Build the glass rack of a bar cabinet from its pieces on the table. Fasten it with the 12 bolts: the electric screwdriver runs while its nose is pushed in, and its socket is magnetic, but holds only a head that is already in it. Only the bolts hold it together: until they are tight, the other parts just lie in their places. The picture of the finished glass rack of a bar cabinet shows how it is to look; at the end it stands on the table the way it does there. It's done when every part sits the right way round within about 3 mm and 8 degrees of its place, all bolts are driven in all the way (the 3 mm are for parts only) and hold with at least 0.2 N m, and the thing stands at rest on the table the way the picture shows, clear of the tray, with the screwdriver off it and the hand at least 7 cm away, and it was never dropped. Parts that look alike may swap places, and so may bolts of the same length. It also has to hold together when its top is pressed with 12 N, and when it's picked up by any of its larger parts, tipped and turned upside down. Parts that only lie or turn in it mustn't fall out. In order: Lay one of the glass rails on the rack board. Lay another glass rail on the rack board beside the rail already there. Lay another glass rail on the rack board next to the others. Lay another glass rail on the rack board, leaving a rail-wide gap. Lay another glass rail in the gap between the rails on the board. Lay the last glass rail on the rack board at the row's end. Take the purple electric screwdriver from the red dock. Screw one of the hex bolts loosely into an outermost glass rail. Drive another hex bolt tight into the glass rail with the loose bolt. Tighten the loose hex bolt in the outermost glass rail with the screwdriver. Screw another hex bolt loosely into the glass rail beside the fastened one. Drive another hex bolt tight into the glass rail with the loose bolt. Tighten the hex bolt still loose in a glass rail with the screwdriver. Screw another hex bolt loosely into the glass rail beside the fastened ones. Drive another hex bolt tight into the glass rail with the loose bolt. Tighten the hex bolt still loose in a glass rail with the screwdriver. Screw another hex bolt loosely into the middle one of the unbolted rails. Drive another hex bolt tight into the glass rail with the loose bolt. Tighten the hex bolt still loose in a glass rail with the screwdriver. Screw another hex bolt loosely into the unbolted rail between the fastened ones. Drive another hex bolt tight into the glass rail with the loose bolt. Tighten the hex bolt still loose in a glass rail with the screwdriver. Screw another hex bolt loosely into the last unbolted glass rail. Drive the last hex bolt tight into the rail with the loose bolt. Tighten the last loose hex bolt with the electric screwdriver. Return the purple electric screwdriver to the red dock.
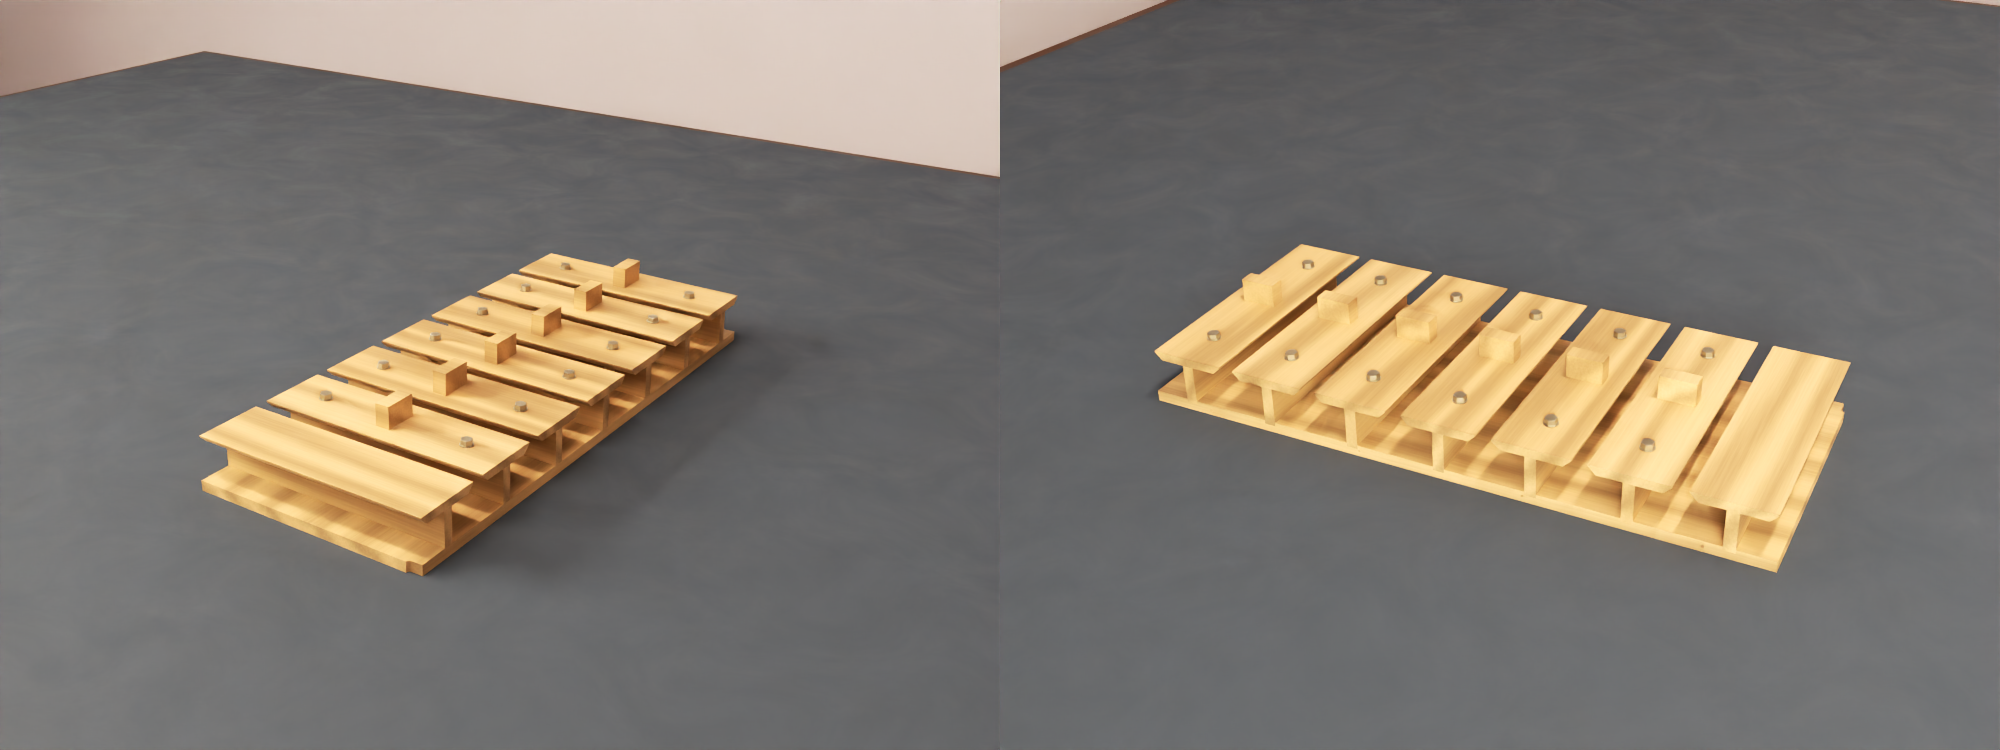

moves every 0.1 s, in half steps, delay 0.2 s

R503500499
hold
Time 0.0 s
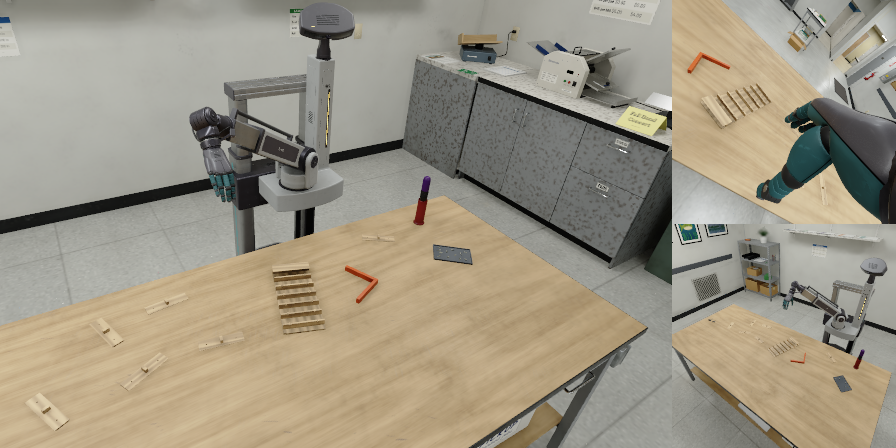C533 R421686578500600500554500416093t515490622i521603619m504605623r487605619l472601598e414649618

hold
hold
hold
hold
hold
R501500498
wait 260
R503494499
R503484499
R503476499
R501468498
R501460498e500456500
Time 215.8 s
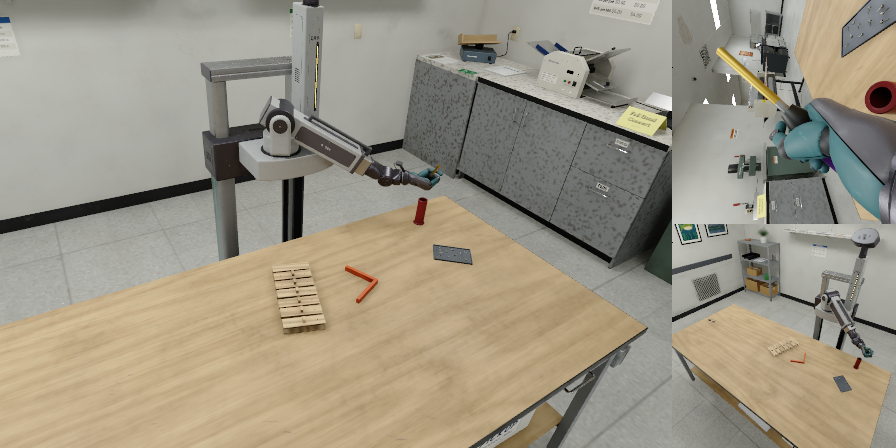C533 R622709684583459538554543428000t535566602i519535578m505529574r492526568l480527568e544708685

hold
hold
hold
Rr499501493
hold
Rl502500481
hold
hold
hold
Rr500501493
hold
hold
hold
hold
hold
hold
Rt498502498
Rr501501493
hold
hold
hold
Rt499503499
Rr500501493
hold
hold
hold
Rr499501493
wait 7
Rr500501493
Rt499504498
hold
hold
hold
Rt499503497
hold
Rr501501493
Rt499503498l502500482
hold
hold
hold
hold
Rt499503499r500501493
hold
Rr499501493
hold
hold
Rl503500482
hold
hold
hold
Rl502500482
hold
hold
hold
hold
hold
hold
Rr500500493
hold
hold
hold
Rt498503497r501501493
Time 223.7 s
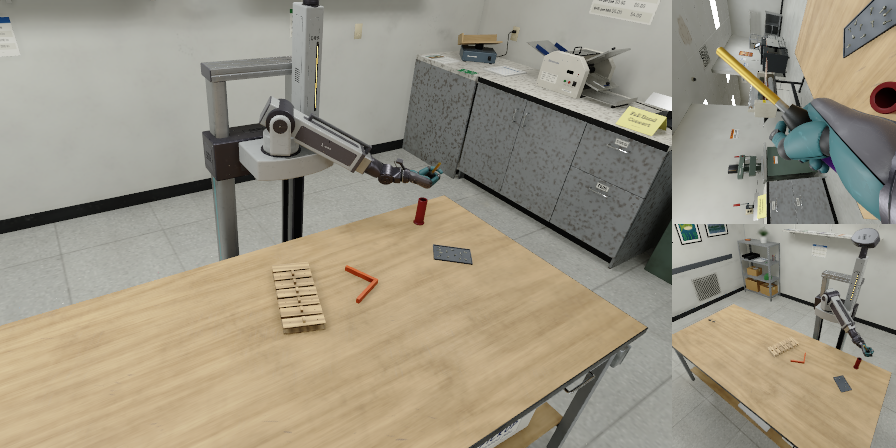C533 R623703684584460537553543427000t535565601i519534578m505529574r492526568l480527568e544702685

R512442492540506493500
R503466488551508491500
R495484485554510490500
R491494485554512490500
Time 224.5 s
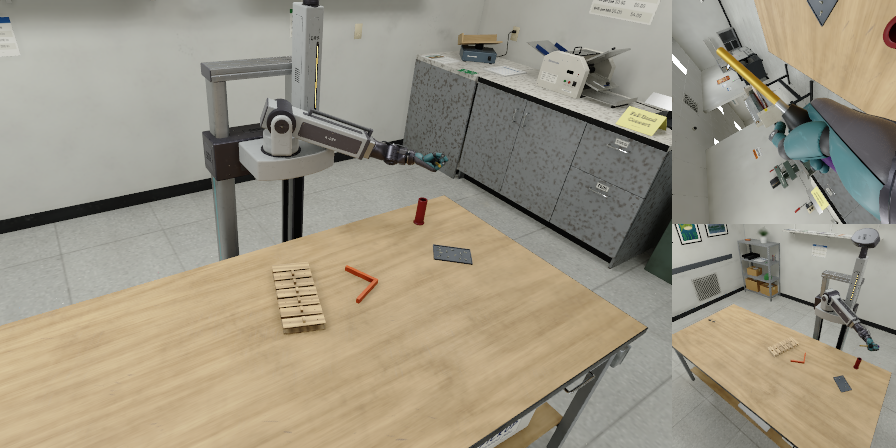C533 R624687678579439493554574460000t535565602i519534578m505529574r491526568l480527568e547690693

R487508484553516487500t498503497
R489508485553516487500
R494508484551516487500
R497508486549518486500
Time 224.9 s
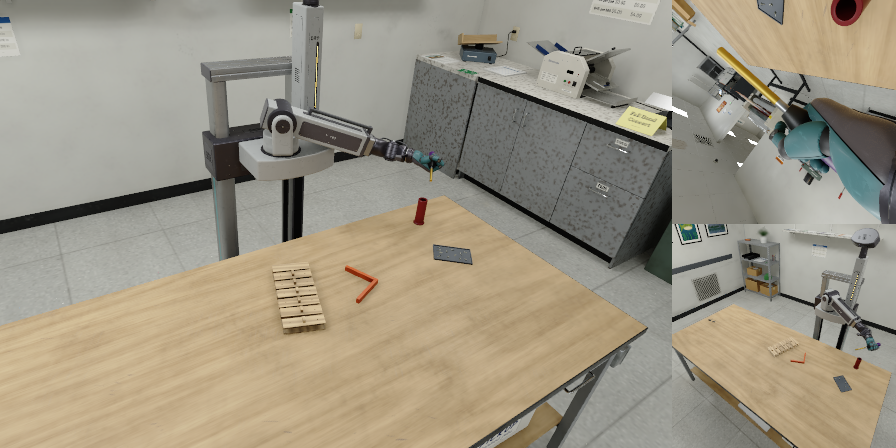C533 R621690674570441461559580485000t535565602i519534578m505529574r491526568l480527568e547689697

R499510487552518485500
R499510487552520485500
R498508484549522486500r501501493
R498508484548522483500
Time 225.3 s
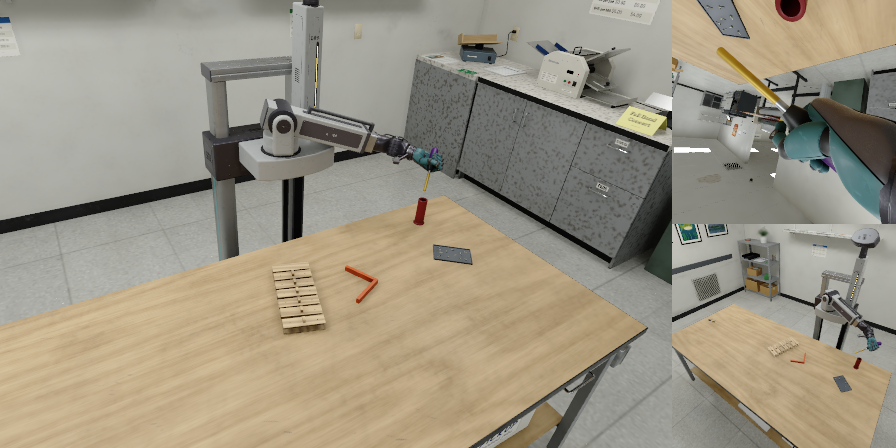C533 R619693671557455431567574507000t535566601i519534578m505529574r491526568l480527568e551686701

R498508484548522483500
R500508485548524483500t499502499
R500510485548526483500
R501508483547526485500r499500493
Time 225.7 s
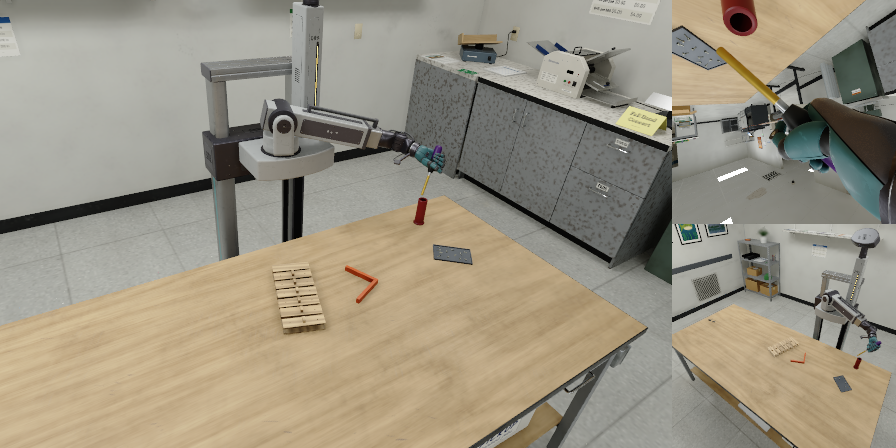C533 R618696667539478410578559519000t535566601i519534578m505529574r492526568l480527568e556681702

R499506480546528484500
R499506480546530484500
R499508482546530484500
R499506482546530484500
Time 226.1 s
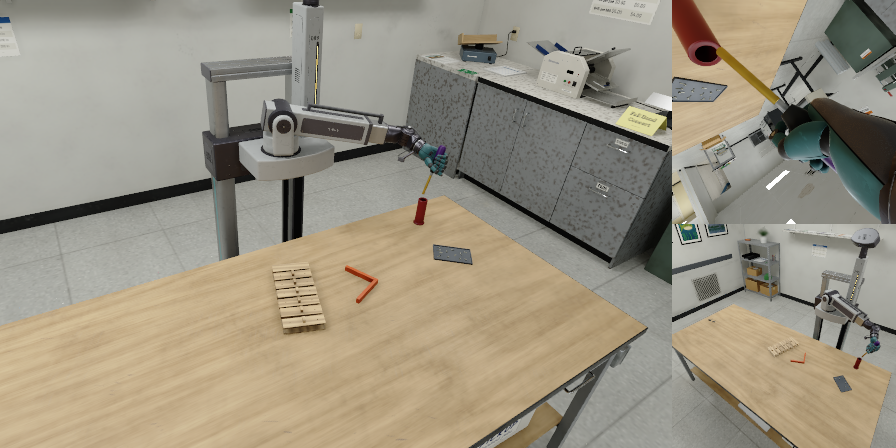C533 R618699663517508402589542519000t535565601i519534578m505529574r492526568l480527568e563675701

R499506480544532483500t499503499
R500506478543534485500
R500508478543534485500
R501506477541536485500t499503499
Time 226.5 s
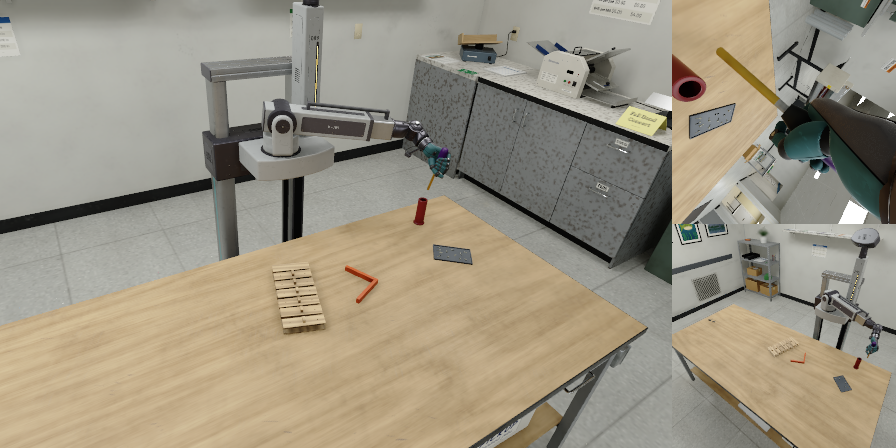C533 R617702660497539408596525508000t535565602i519534578m505529574r491526568l480527568e569669697

R499506476540536486500
R499508476541536489500
R499510476540538488500
R499510476539540490500
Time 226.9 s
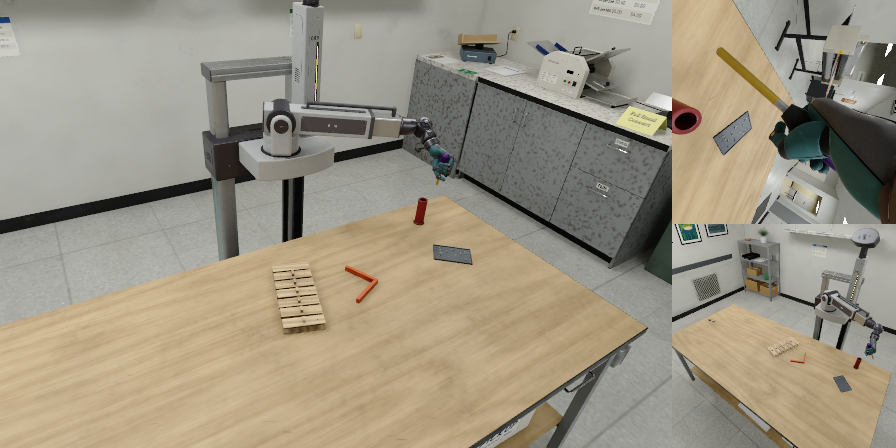C533 R616705656480567428598516487000t535565603i519534578m505529574r491526568l480527568e575663689

R497508475538540492500t498503497
R497508475538542492500
R498510473537542494500i500498497r501501492l503500483
R498510473537542494500i500498496
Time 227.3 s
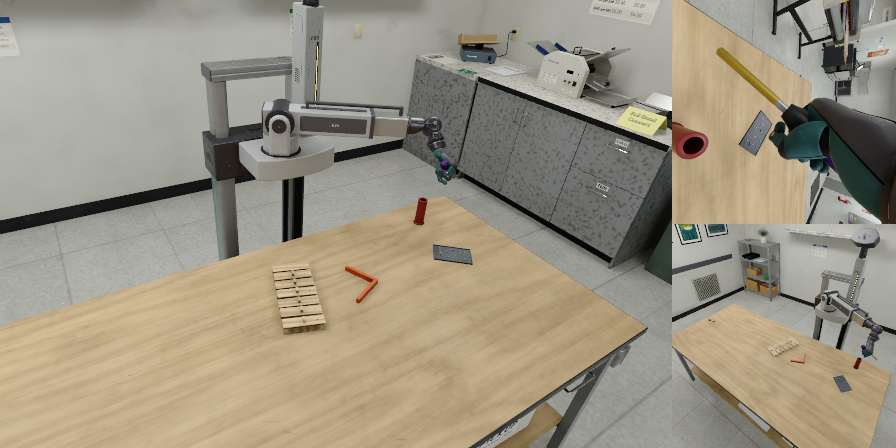C533 R616709652468585459591516462000t535565602i519534578m505529574r491526568l480527568e581659678

R496510472536542496500i500497496
R496512472536544497500i500497495
R496514472535544499500i500497494
R494514472534544501500l502500483
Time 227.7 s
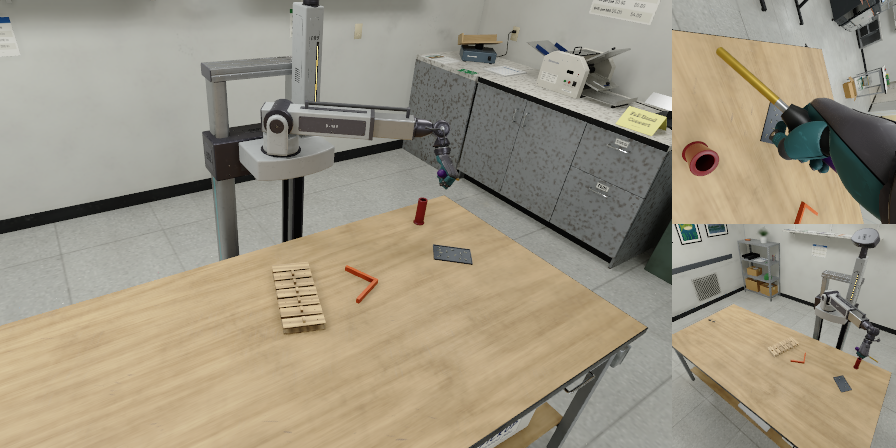C533 R615712648463593496575527440000t535565601i519534578m505529574r492526568l481527568e586657664

R494514472534544501500i500497493r500500492
R494516472533544503500i500496492
R494518474534542506500r499500493
R494520474534542507500t499503499i500496491
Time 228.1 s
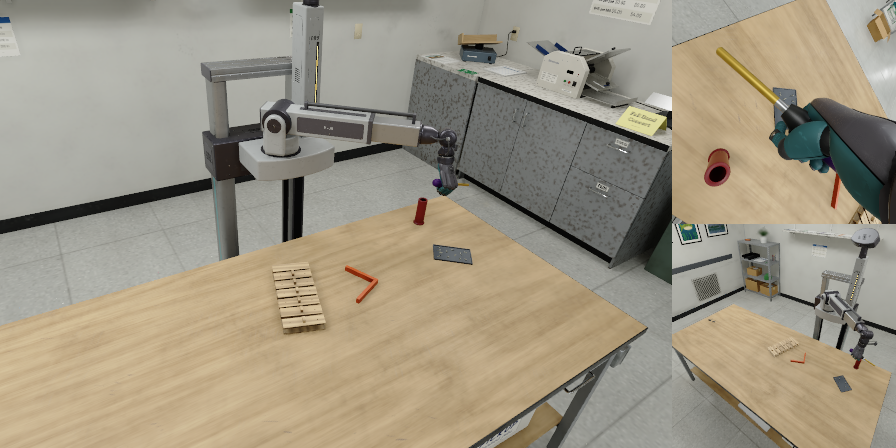C533 R614716644467589532552545428000t535565601i519533576m505529574r492526568l480527568e588659649

R492524473533542509500
R491526475535542510500i500497491
R491528475534542512500i500497491
R492532473535540515500i500497490
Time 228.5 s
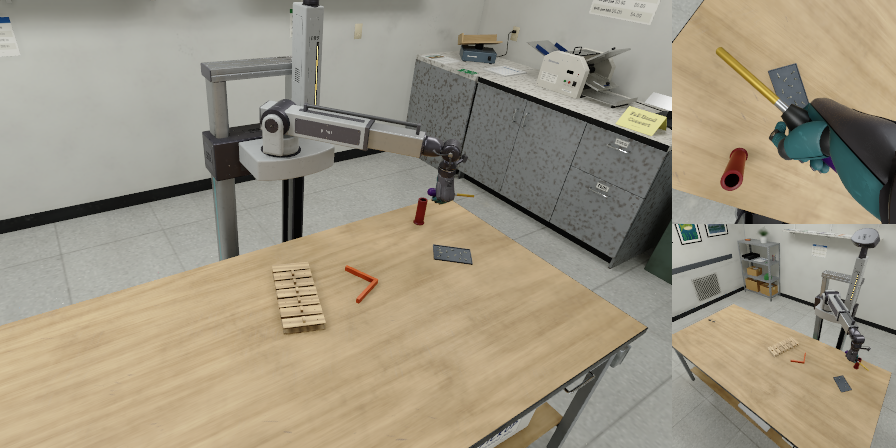C533 R613721640478574563524567430000t535565602i519532575m505529574r491526568l480527568e589665632

R492536473534540516500r500501493
R493544475534538516500i501497490
R492552477534536516500t499504497
R492560482528530516500i501498489
